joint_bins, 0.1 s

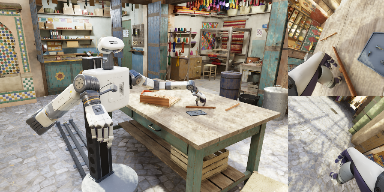R joints 58 65 -25 98 58 -95 30, 561 -460 252, 0 0 -100, 97 -26 0, 21, tips 15 22 125, 15 72 125, 7 43 75, -10 40 66, -21 39 59. L joints -23 65 35 81 44 -62 12, 386 768 24, -15 21 -97, -82 -57 0, 21, tips 15 -22 124, 15 -72 125, 7 -43 74, -10 -40 66, -21 -39 60. Torso joints 582. Base. Camera 1076 -859 609, -61 74 -28, 77 64 -1

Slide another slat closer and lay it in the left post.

128 128 128 128 128 128 128 55 128 128 128 128 128 128 128 128 128 128 128 128 128 128 128 128 128 127 128 128 128 128 54 128 128 128 128 128 128 128 128 128 128 128 128 128 128 128 128 128 128 128
